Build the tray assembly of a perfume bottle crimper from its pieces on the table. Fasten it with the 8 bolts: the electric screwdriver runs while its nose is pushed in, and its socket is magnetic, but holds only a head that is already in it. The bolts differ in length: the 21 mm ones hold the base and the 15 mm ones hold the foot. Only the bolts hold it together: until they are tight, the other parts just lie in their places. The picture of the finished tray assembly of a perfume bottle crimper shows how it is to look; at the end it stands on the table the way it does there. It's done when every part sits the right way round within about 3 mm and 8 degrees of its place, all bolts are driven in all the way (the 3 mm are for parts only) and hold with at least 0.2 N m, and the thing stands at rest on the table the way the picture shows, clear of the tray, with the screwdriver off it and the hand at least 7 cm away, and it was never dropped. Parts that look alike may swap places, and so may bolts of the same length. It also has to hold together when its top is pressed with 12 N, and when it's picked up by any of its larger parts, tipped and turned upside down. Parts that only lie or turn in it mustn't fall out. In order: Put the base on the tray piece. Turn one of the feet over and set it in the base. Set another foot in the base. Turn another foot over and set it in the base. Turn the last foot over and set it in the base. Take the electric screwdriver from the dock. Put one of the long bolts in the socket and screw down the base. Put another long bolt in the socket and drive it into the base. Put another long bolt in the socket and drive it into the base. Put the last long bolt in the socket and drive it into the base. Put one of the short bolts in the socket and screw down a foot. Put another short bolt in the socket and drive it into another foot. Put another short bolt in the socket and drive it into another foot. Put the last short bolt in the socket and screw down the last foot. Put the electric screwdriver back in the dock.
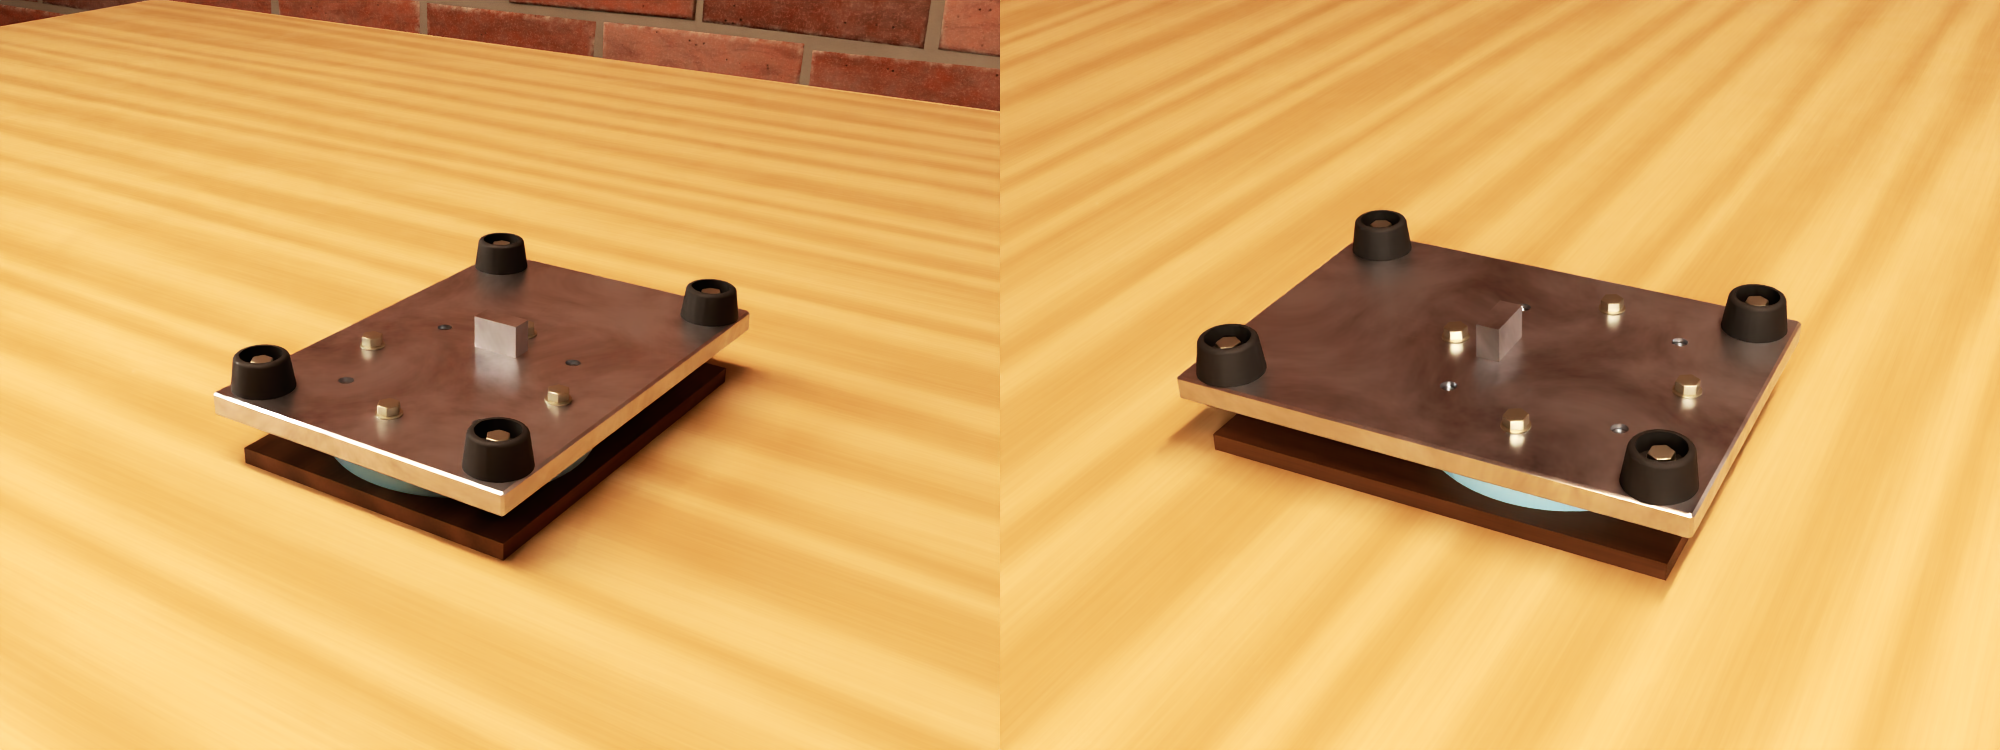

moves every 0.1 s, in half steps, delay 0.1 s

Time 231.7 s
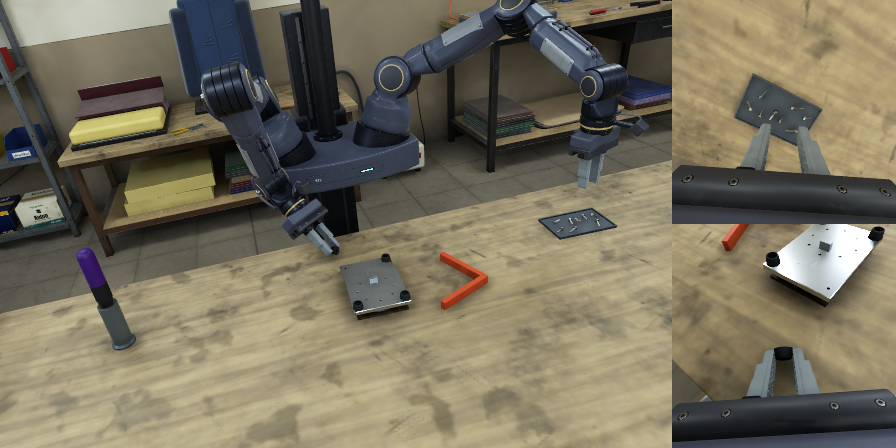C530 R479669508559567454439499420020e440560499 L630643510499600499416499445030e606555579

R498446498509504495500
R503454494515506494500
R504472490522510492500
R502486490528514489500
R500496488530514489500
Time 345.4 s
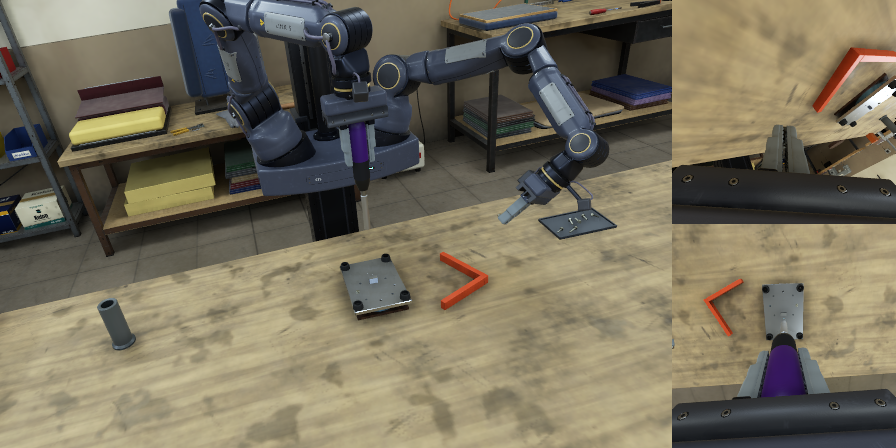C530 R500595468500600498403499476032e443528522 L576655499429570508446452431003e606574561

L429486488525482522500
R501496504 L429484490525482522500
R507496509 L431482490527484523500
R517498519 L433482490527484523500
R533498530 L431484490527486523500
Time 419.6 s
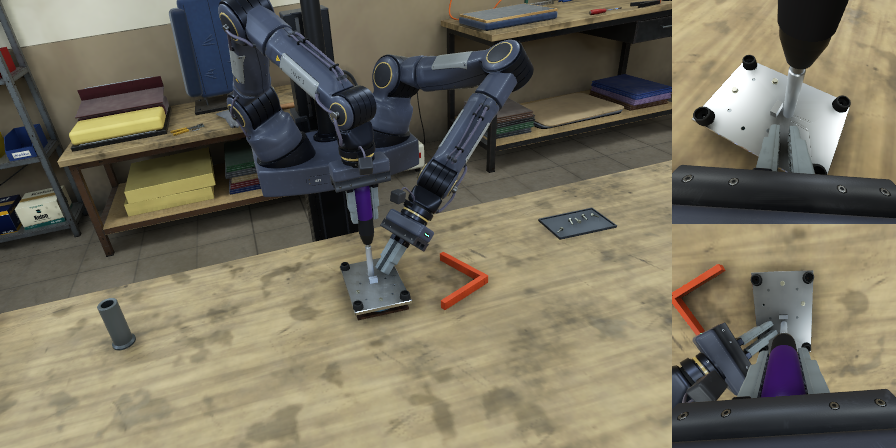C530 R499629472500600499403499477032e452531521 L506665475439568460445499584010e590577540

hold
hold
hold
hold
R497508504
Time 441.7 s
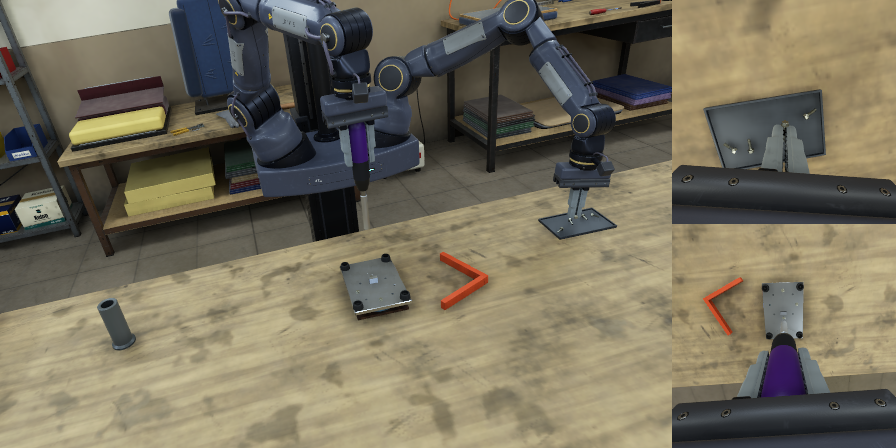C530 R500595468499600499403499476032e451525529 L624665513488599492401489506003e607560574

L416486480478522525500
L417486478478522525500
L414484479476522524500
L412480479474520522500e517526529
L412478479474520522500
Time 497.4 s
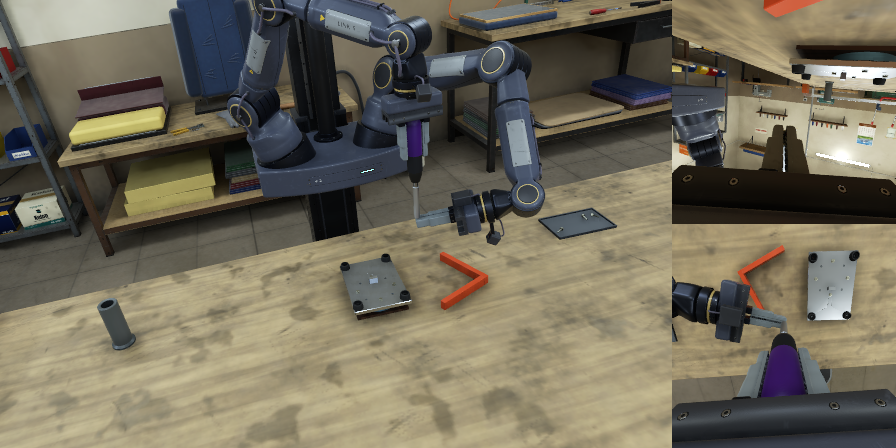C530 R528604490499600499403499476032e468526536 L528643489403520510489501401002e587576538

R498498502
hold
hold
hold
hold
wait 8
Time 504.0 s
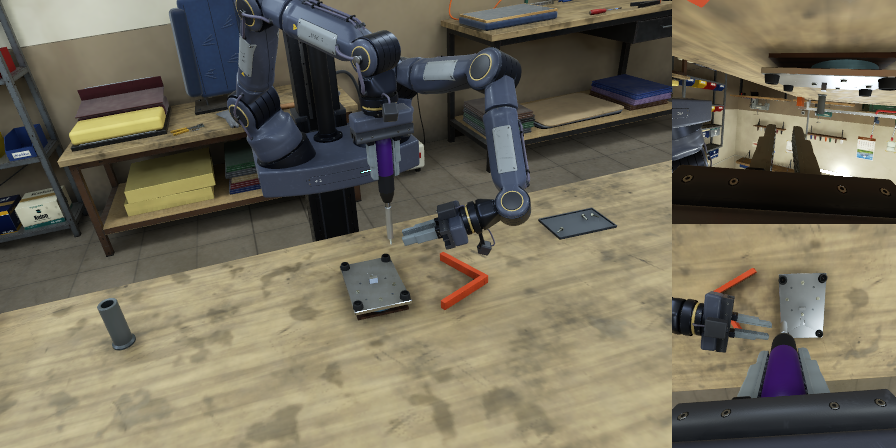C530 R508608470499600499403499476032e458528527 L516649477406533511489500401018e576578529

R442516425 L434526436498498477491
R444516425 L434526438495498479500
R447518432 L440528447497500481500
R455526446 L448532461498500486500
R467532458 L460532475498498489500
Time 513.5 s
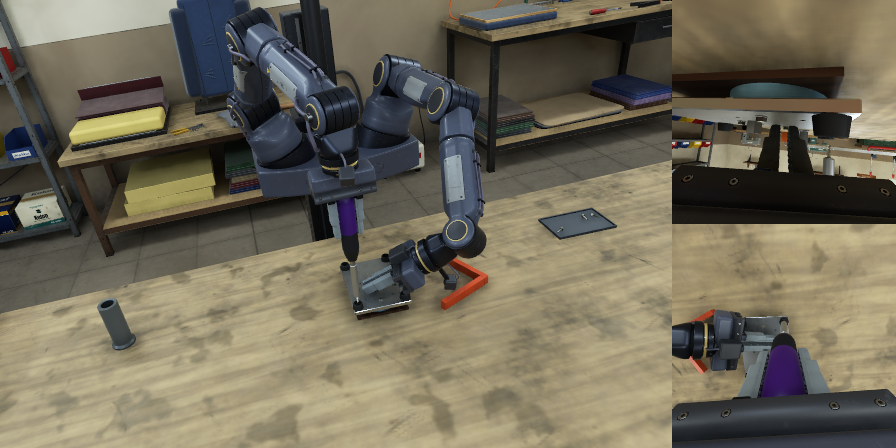C530 R491621447500600499403499476032e455540514 L496663460414551509490500401008e555590519

R496506510
R496508510
R497506504
R500502502
R500502502
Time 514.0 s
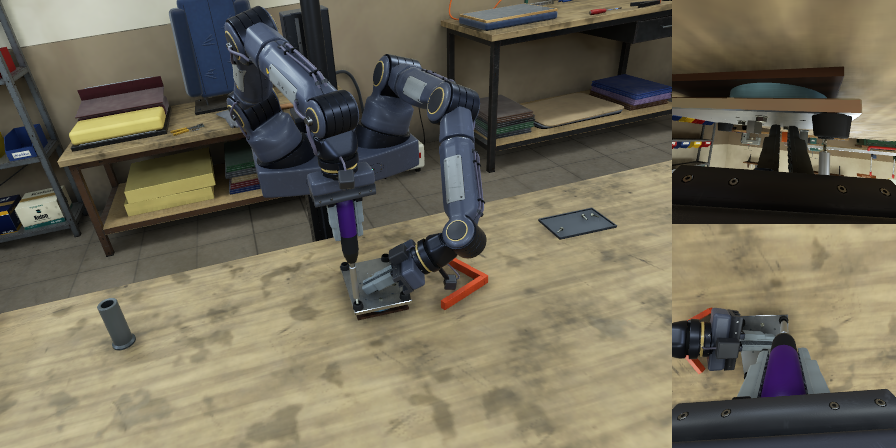C530 R491623448499600499403499476032e454540514 L496663461414551509490500401008e555590519

hold
R500500502
hold
hold
hold
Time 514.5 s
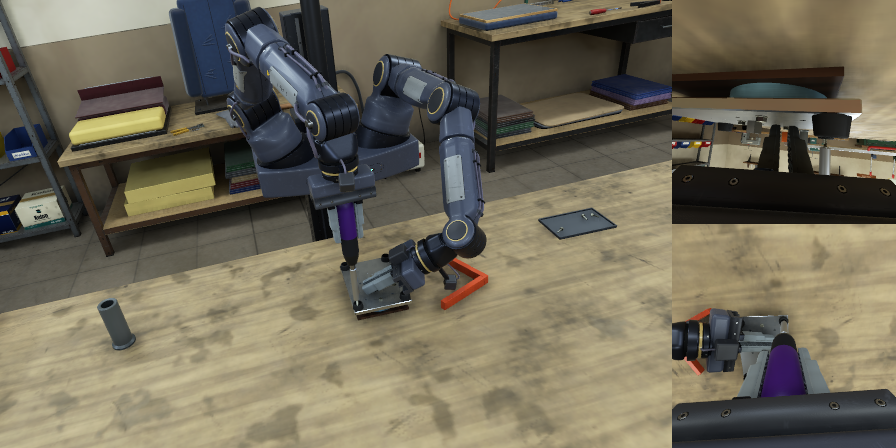C530 R491624448500600499403499476032e455540514 L496663460414551509490500401008e555590519

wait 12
R500498502
R500500502
hold
R498500502
R498500502
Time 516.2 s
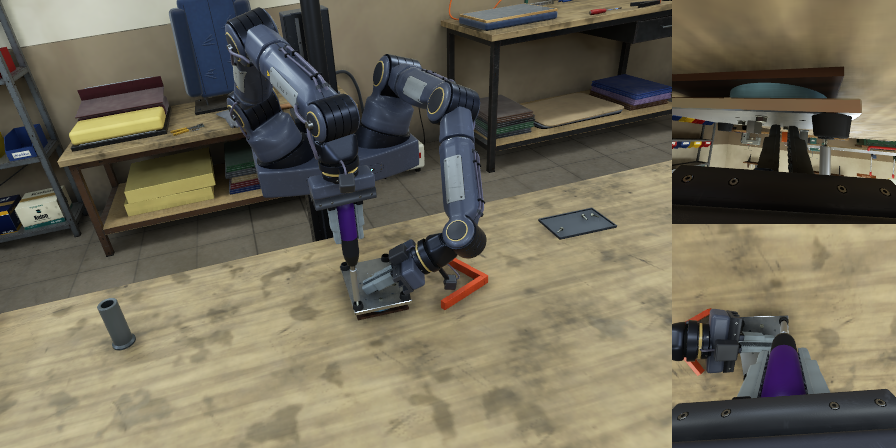C530 R491624448500600499403499476032e455540514 L496663460414551509490500401008e555590519

R499502504
hold
R501500504
R500500502
R500502502
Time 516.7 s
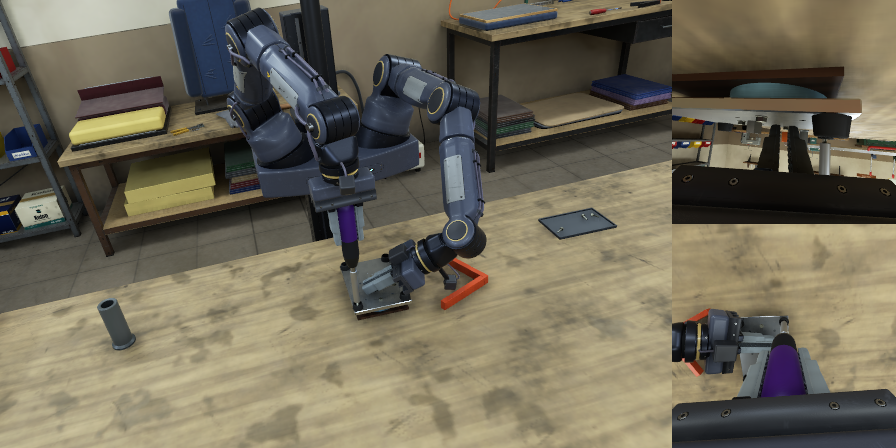C530 R491626448500600498403499476032e455541514 L496663460414551509490500401008e555590519

R500500502
hold
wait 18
R502498502
hold
hold
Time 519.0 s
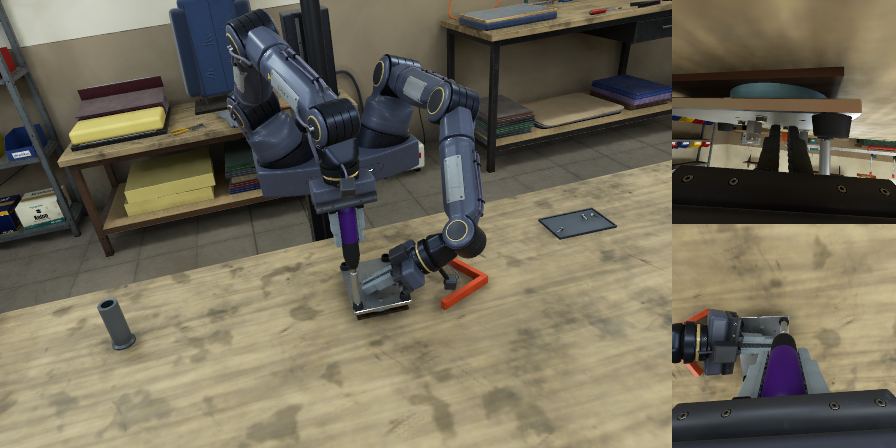C530 R491626448499600499403499476032e455541513 L496663460414551509490500401008e555590519

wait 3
R500498502
R499502504
R499504504
R499506504
R499510504
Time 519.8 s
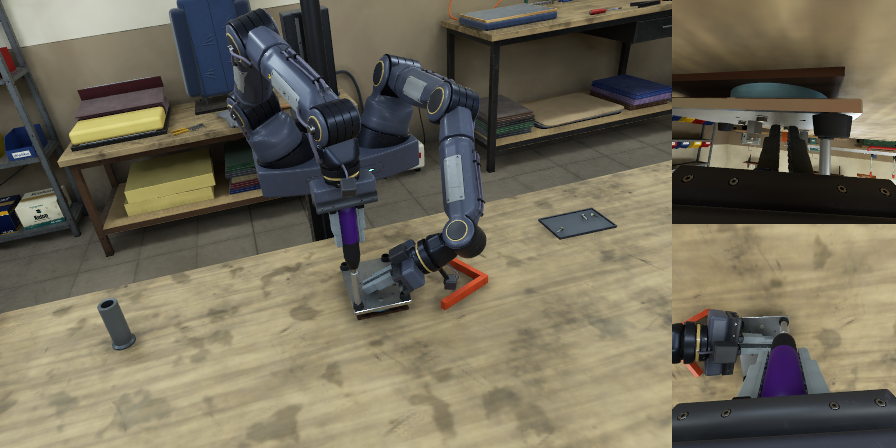C530 R491626448499600498403499476032e455541513 L496663461414551509490500401008e555590519

R499512504
hold
R497508504
hold
R497506506
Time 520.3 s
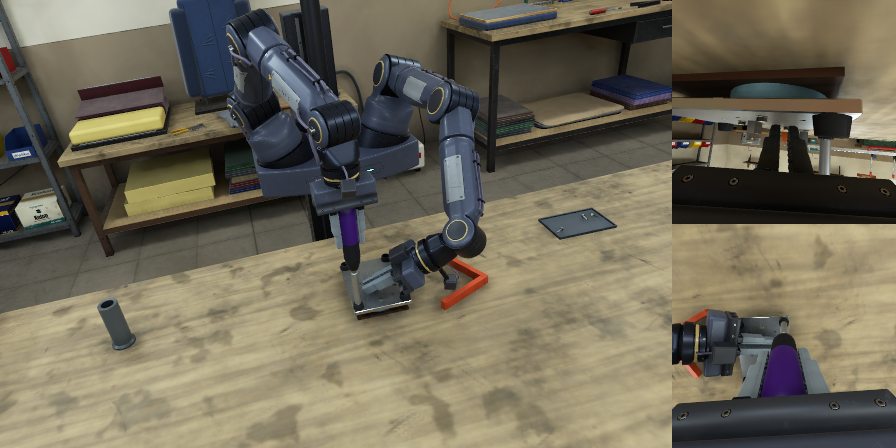C530 R491627448500600498403499476032e455541513 L496663461414551509490500401008e555590519

R499506506
R499508504
hold
hold
R498506502
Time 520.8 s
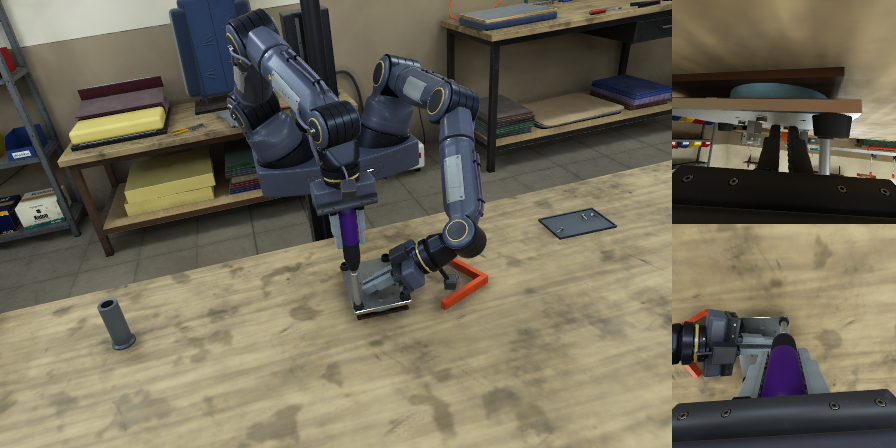C530 R491627448500600498403499476032e455541513 L496663461414551509490500401008e555590519

hold
hold
hold
hold
R497506504
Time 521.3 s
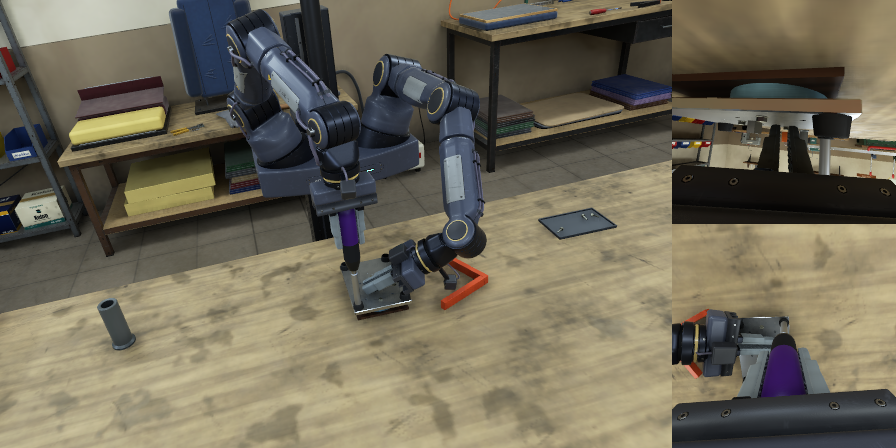C530 R491627448500600498403499476032e455541513 L496663461414551509490500401008e555590519

R497508504
R497510504
hold
R497510504
hold
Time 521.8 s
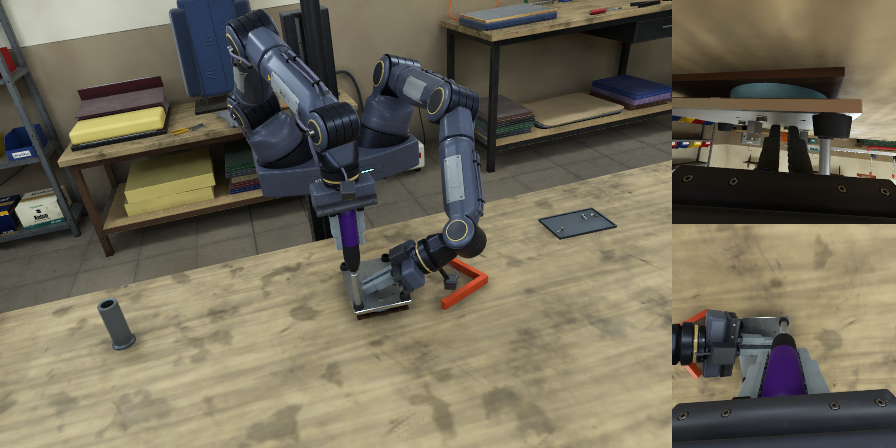C530 R491628448500600498403499476032e455541513 L496663461414551509490500401008e555590519

R497510504
R497510504
hold
R497510504
R497512504
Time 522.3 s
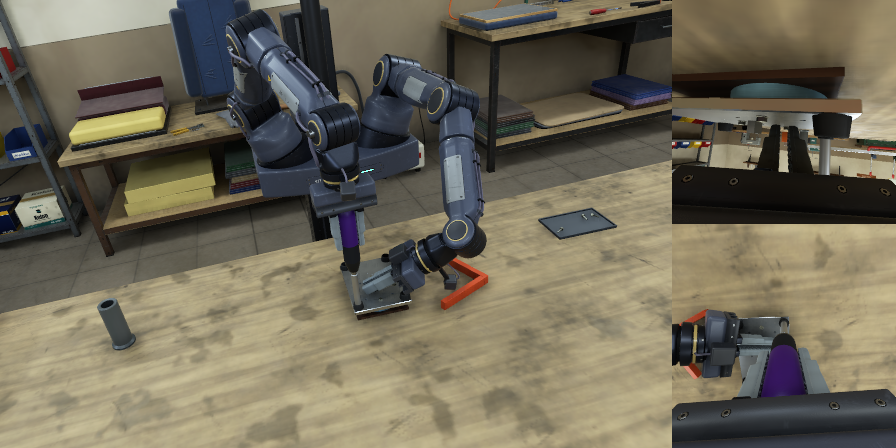C530 R491628448500600498403499476032e455541513 L496663461414551509490500401008e555590519

hold
hold
hold
hold
R497512504
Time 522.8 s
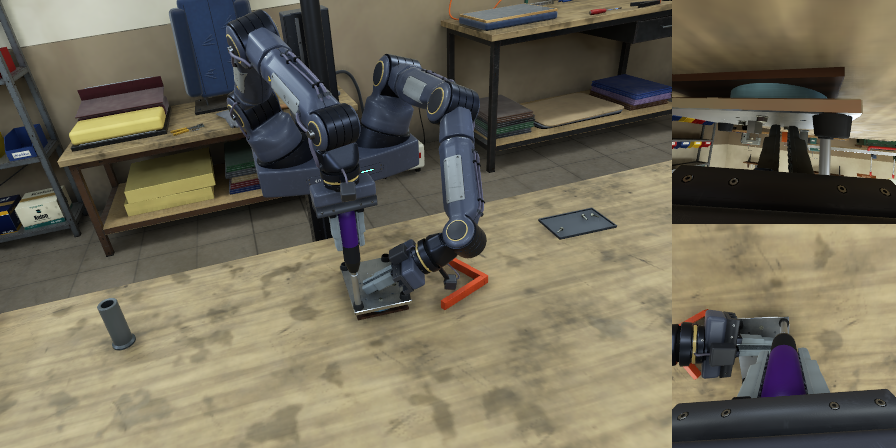C530 R491629448500600498403499476032e455541513 L496663461414551509490500401008e555590519

hold
hold
hold
hold
hold
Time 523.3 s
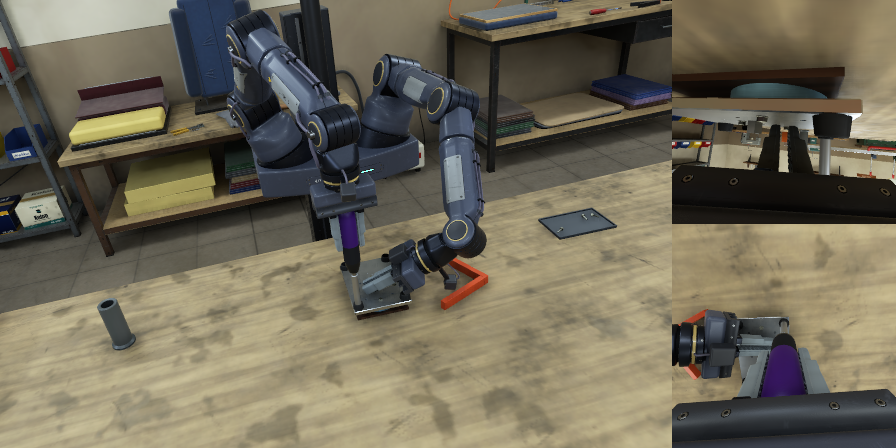C530 R491629448500600498403499476032e455542513 L496663461414551509490500401008e555590519

R497512504
hold
hold
hold
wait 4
R497510504
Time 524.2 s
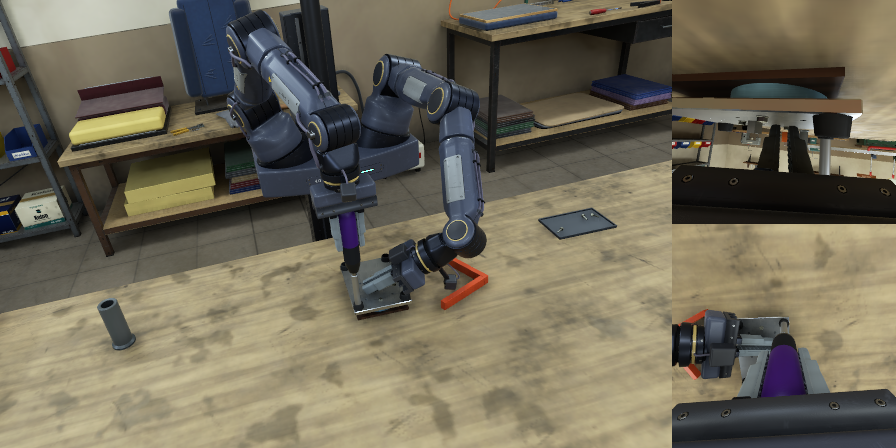C530 R491629448500600498403499476032e455542513 L496663461414551509490500401008e555590519

hold
R497512504
hold
hold
hold
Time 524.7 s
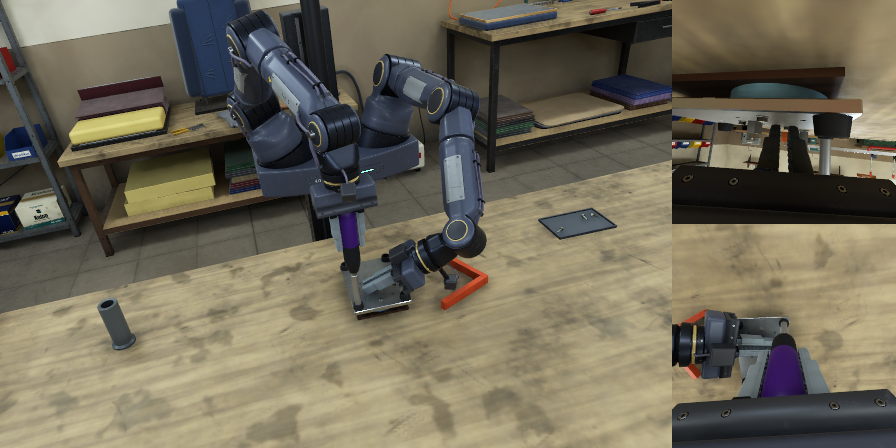C530 R491629448500600498403499476032e455542513 L496663461414551509490500401008e555590519

hold
hold
hold
R497510504
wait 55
R499508504
R499504504
R500500502
R500494500
R500488500
R500474502
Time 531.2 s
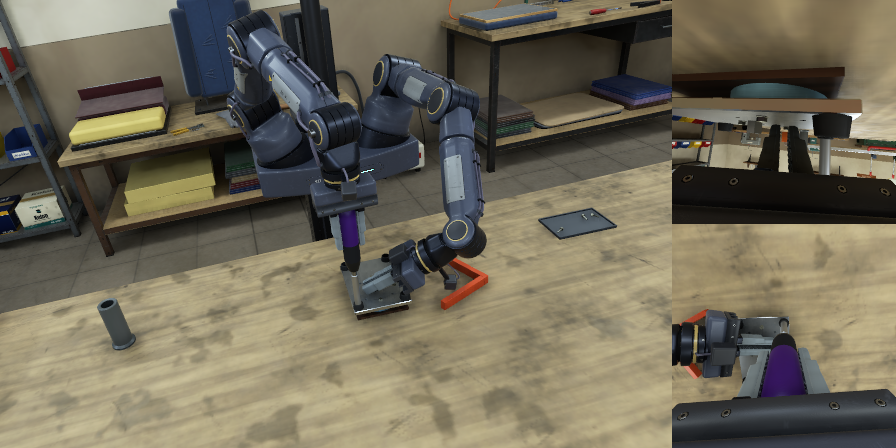C530 R491628448499600499403499476032e455542513 L496663460414551509490500401008e555590519

R499456506
R503440517 L501500504
R509436528 L503496505
R516432537 L510486504
R522432546 L516472501
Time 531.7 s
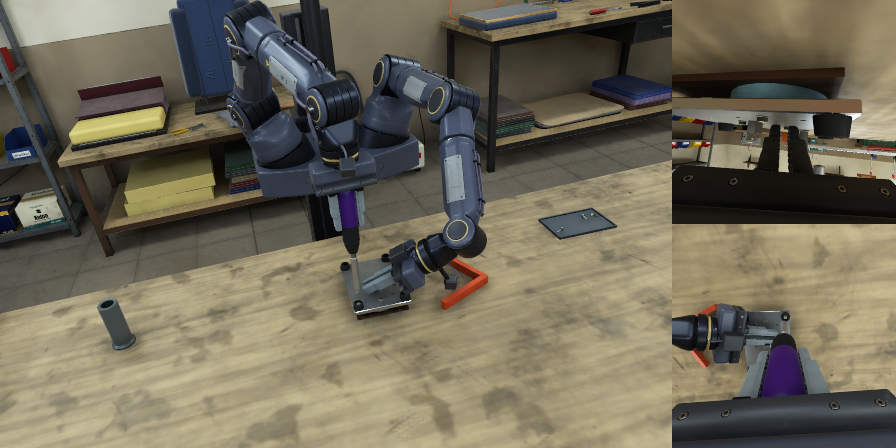C530 R493615452500600498403499476032e454534519 L496663461414551509490500401008e556589520

R523432553 L530464505496502497500
R521432554 L543462511493504495500
R518438550 L559470520490506490500
R515448543 L572480529484510487500
R511462532 L586492533480512484500
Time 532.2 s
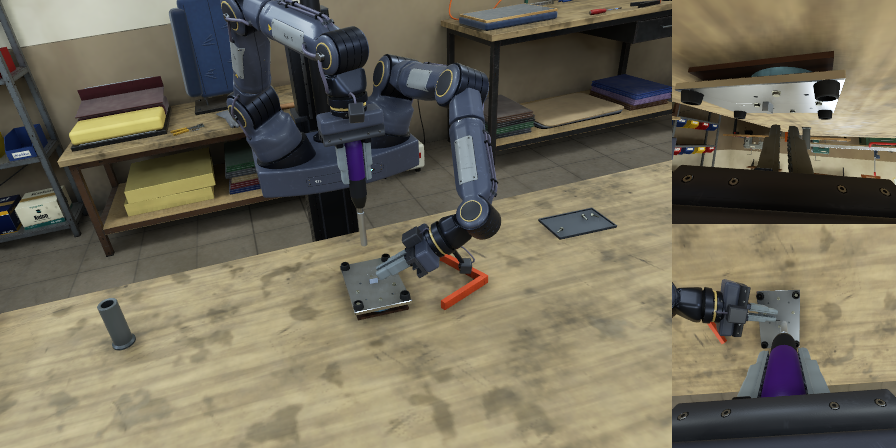C530 R498600464499600498403499476032e453527527 L506655463417555509487496401008e561580522

R507476519 L593500536479514482500
R502490511 L595506539479516480500
L596506543479518480500
L594506543479518480500
L592504542481520481500
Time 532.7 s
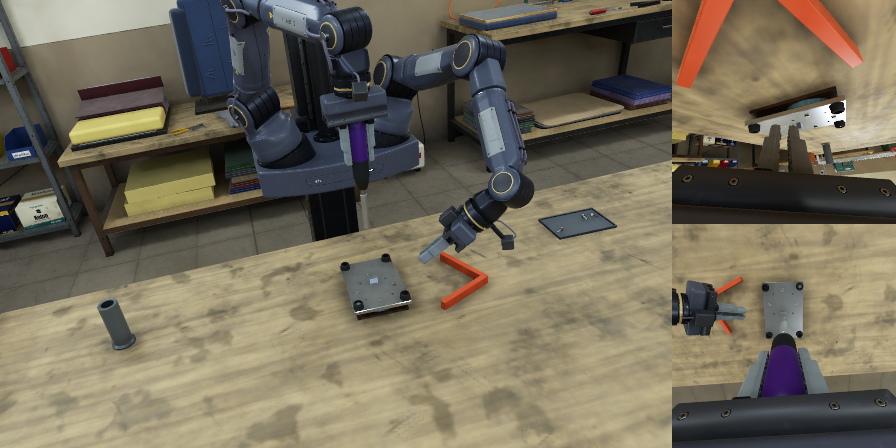C530 R500595468499600499403499476032e452524530 L530656472428569507472480406008e571567530

L596504543481520481500
L596504541481520481500
L595500541483520481500
L592496542483520479500
L590496544485522479500
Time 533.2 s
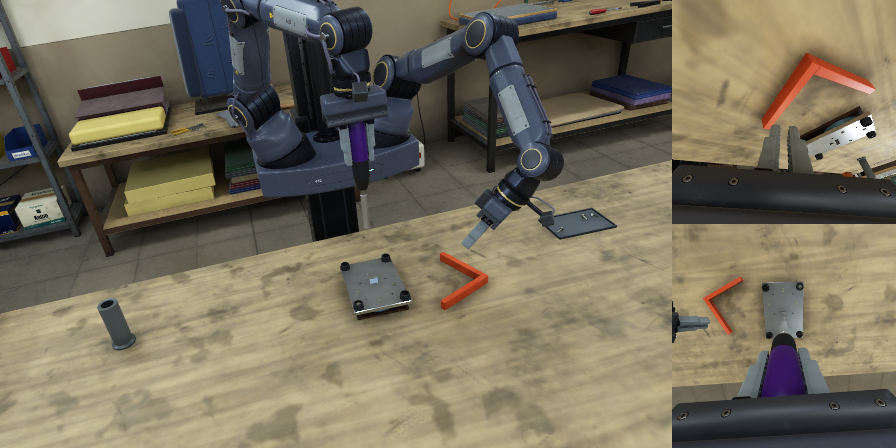C530 R500595468499600499403499476032e452524530 L556657483442581505452471417008e580559539

L588498543485522479500
L590502542485522481500
L593502540487524480500
L595504539487524480500
L591504536489522480500
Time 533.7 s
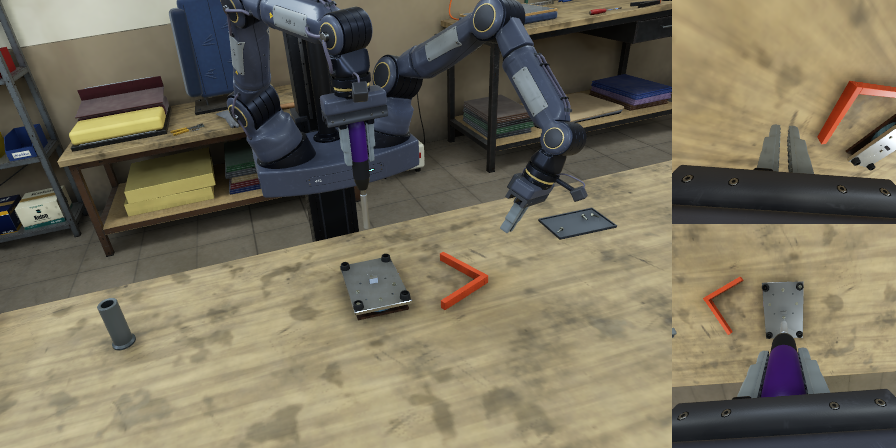C530 R500595468499600499403499476032e452524530 L581658494459591503431471434008e585552547

L591502538489522480500
L591498536490524478500
L595498541492526478500
L596498543494526479500
L596502543494524479500
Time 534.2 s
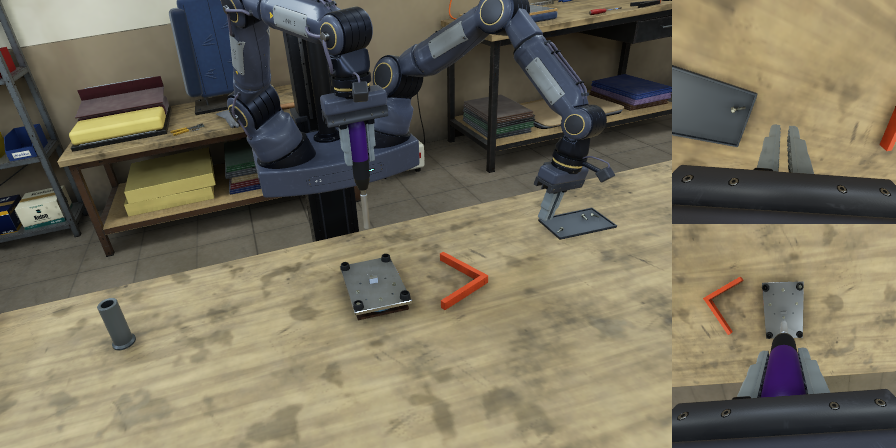C530 R500595468499600499403499476032e452524530 L607658504477597501414480454008e590550554

L596504545494524479500
L586508541495522481500
L579510538495520481500
L558516528496516485500
L541520519498512489500
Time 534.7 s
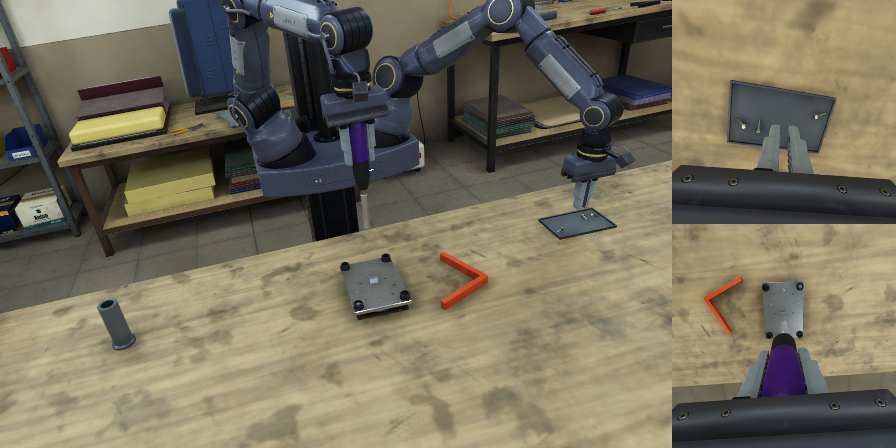C530 R500595468499600499403499476032e452524530 L633661516496600499403495475008e596552561

L519520509
L506516503500502498500
L498508502
hold
L498498502
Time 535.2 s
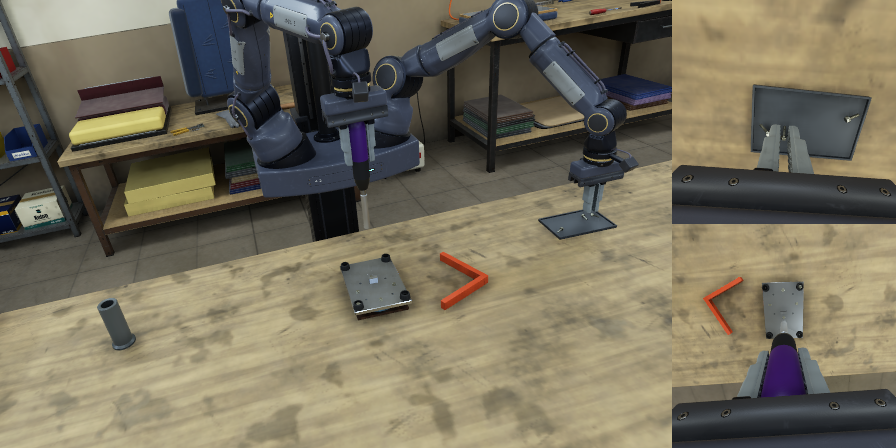C530 R500595468499600499403499476032e452524530 L637666518499600499402498480008e597554561

hold
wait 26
L498500502
L497504504
L495508505500498500500
L495508505
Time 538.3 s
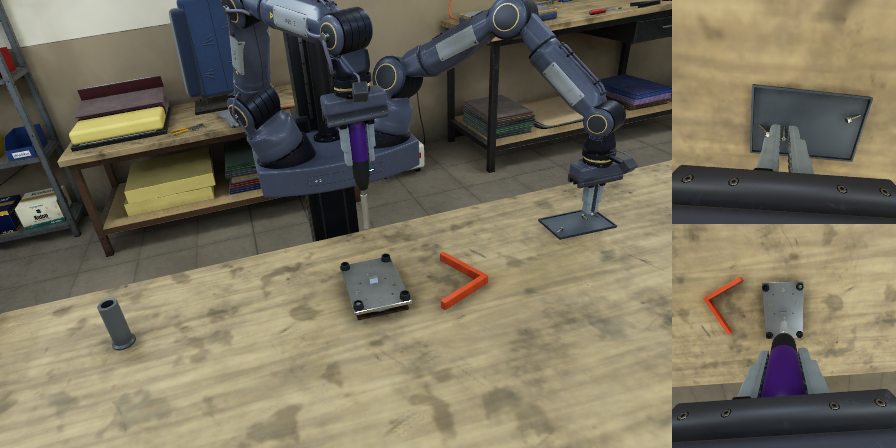C530 R500595468499600499403499476032e452524530 L637667518499600499402498479008e598555561

L497508506
L497508506
L497510504
L498508502
L498508502
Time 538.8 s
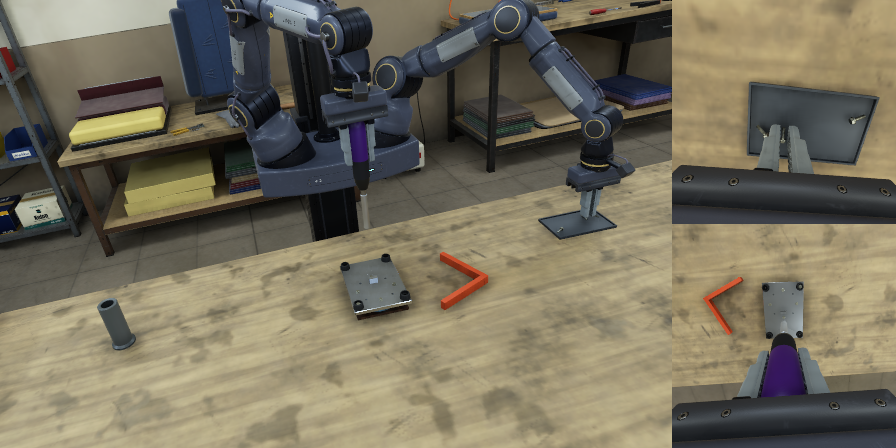C530 R500595468499600499403499476032e452524530 L637670519499600499402498479008e598556560

L497508504
L497508504500498498500
L498508502
L498508500
L498506500
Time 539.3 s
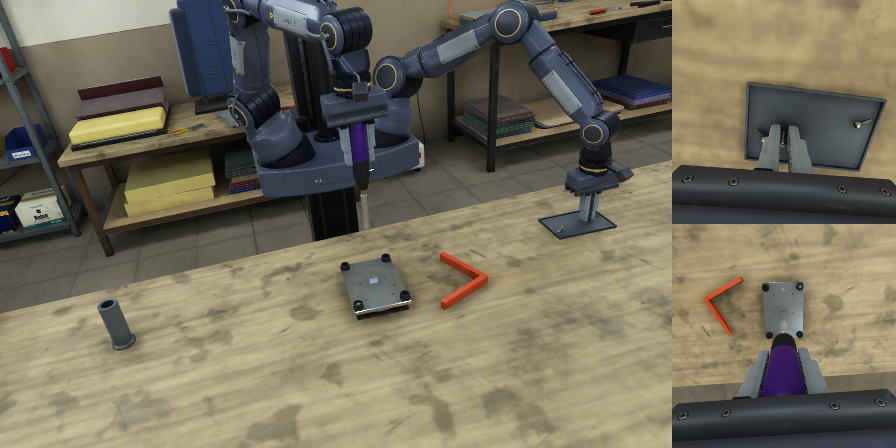C530 R500595468499600499403499476032e452524530 L636672519499600499403499478008e598558560

L498504502
L498502502500500500492
L498498502
hold
hold
hold
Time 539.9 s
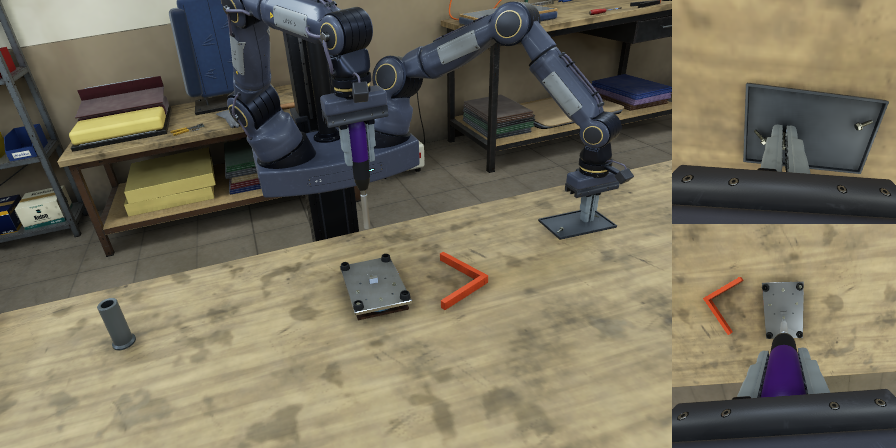C530 R500595468499600499403499476032e452524530 L637673519499600499403499478003e599558559

hold
hold
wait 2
L498492502
L498486502
L490478498500498502500
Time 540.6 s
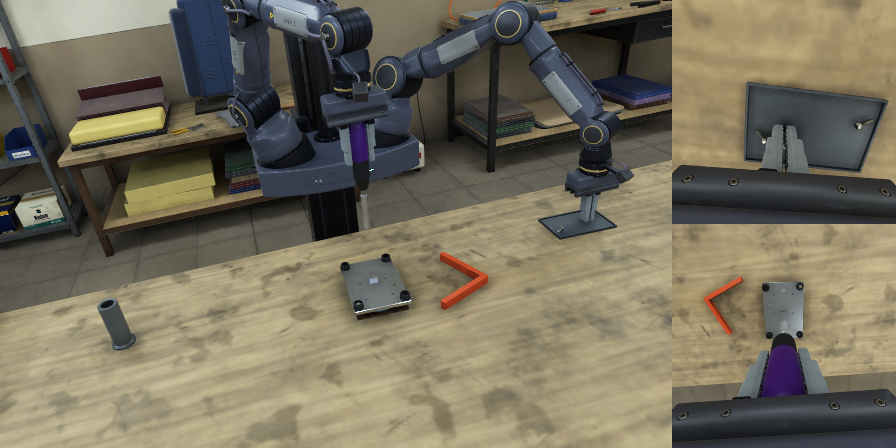C530 R500595468499600499403499476032e452524530 L636672519499600499403499478003e598557560

L479470494501494506500
L463468490502488513500
L447472487503482519500
L434478483504480523500
L424482481508478526500
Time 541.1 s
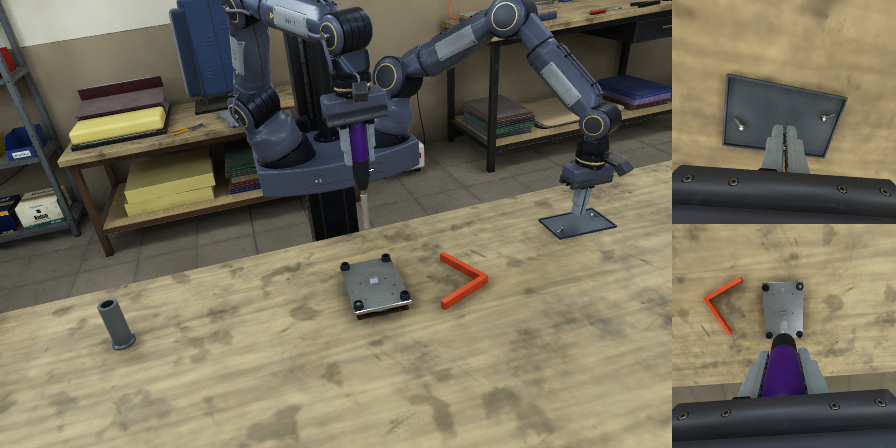C530 R500595468499600499403499476032e452524530 L628666516489599500406489468003e597554560

L418484480509476528500
L418482480509474530500
L418480480509474528500
L416482480511476528500
L416484482513478529500
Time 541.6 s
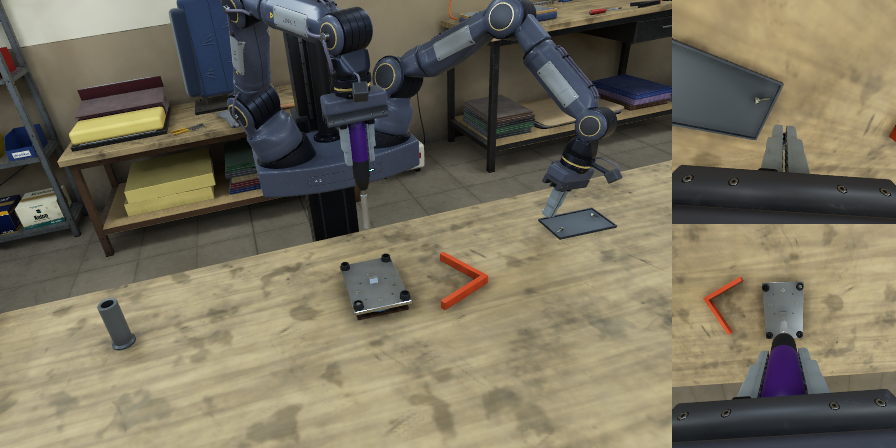C530 R500595468499600499403499476032e452524530 L604661510462592503423470444003e594554556

L418484482516478527500
L420482484516478527500
L420482484516478527500
L422482483518480527500
L422480481518482525500
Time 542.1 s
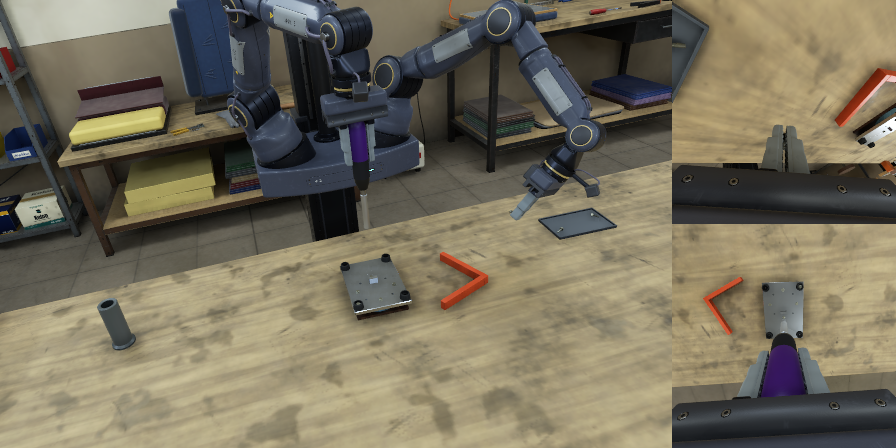C530 R500595468499600499403499476032e452524530 L585657505441581506442463427003e593556553

L418480482520482526500
L420482484520482526500
R501496506 L424484483522482526500
R510496510 L424482483522484526500
R525496521 L422480483524484526500
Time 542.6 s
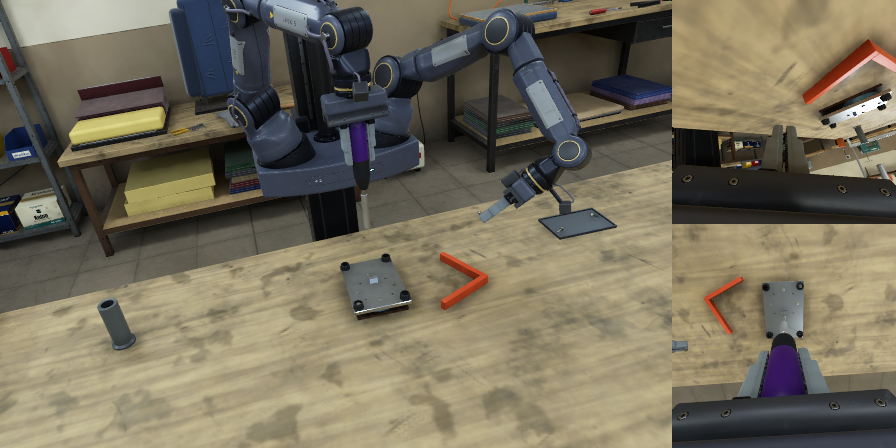C530 R500595469499600499403499476032e452524530 L564652500422562509464468412003e591561548

R537498531 L424482483524486526500
R551498543 L420482482524488526500
R561500547 L420482484524488526500
R567496550 L422482483526488525500
R568494550 L426482481526490525500
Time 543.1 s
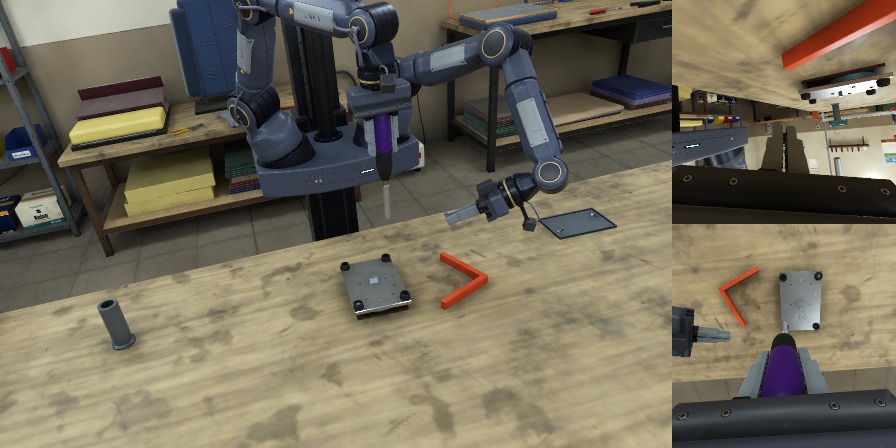C530 R515595479499600499403499476032e460524534 L542647494408538510483485403003e588569541

R563494547 L434482481524492524500
R554496540 L440486484521494522500
R539498531 L452486486518496515500
R521498520 L469490491510498510500
R510496512 L483494495505498505500
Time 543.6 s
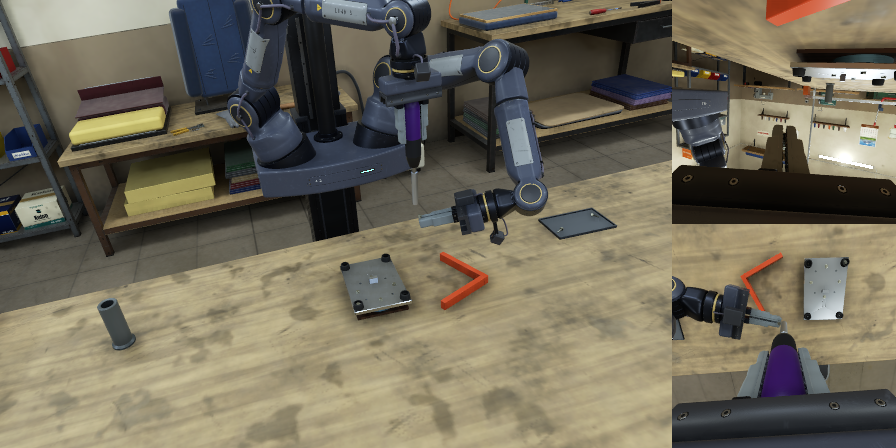C530 R528595488499600499403499476032e467525536 L529643490403521511489500401003e585575537

hold
hold
hold
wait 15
R496502501
R496506501
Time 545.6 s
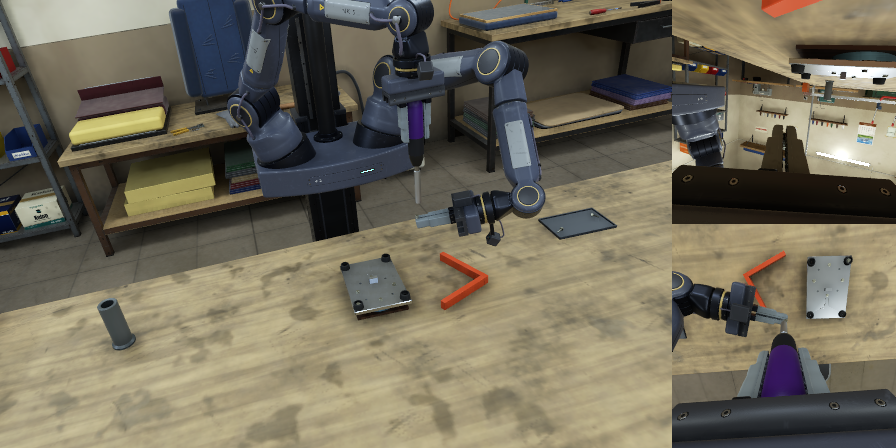C530 R529595489499600499403499476032e468526536 L528643489402519511489501401003e585576536

R495514503
R493524505
R493528505
R493526503
R493522503
